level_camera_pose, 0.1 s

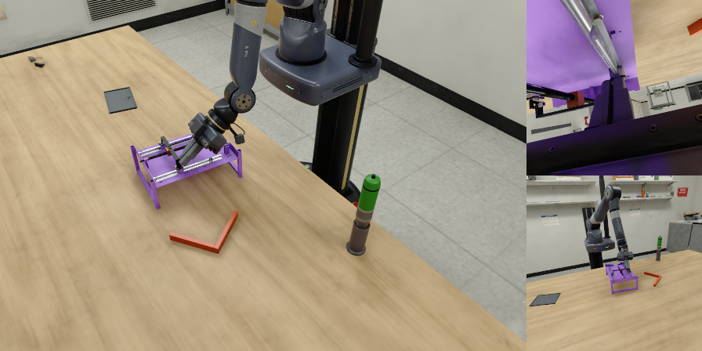R -205 733 868, -67 65 -36, 50 4 -87, 2. Base. Camera 842, 1 67 74, 100 -1 0
R449683467433565464550504413002 B500500500

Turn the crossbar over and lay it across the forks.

R449683467433565464550504413000
